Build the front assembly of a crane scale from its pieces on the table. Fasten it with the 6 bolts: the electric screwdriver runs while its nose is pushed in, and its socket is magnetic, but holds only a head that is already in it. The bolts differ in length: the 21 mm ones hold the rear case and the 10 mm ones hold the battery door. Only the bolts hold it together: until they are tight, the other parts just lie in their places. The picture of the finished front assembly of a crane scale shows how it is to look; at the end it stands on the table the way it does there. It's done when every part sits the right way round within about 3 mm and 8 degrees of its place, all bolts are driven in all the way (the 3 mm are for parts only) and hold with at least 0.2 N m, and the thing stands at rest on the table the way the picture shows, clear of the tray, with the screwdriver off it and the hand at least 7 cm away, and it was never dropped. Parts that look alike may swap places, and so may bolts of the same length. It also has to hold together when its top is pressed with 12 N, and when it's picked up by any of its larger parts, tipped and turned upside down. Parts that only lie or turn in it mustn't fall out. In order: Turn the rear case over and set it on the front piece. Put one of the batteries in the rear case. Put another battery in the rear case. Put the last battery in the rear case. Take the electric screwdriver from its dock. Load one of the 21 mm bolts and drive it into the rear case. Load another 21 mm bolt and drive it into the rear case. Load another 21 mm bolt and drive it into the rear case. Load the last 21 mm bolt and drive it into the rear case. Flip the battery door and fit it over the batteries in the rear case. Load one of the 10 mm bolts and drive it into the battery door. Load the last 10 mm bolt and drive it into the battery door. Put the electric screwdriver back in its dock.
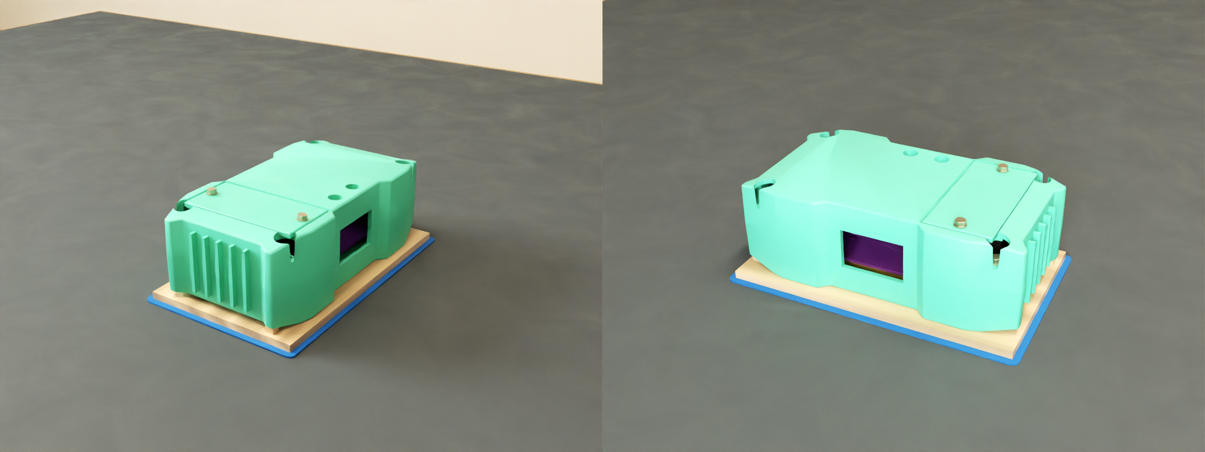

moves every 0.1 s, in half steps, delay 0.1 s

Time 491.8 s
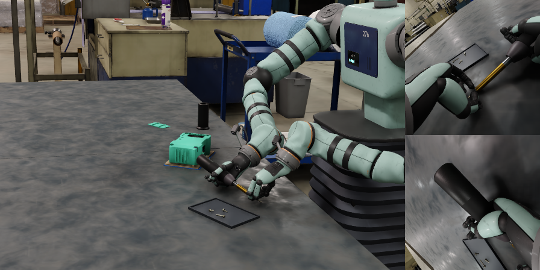C516 R508635611429492430478597511000t513547599i520542604m504529600e545587703 L539644598477596518571504570001t514470589i515450590m505463558e627610565

R495490510 L501488502t501502501i500499501m500500502
R493488511 L501488502m500500502
R491486511 Lt500502500i500499500m500500502
R491486511
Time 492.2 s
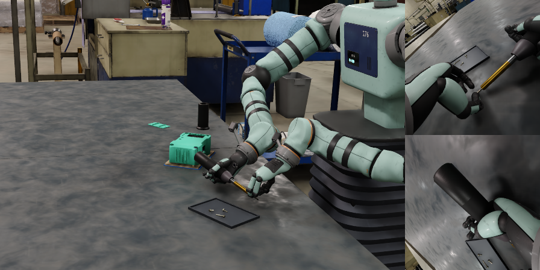C516 R507633613429492430478597511000t513547599i520542604m504529600e544586705 L538643598477596518571504570004t515472590i515448592m505464561e627610565

R494490508 L503496501
hold
hold
hold
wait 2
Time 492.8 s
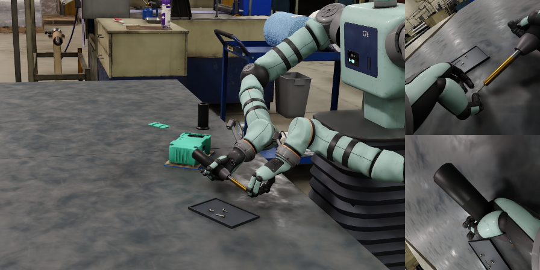C516 R505632614429491430478597510000t513547599i520542604m504529600e543585706 L538642598477596518571504570006t514474590i515447591m505464562e627610565

hold
hold
hold
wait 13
R497486509504500505500
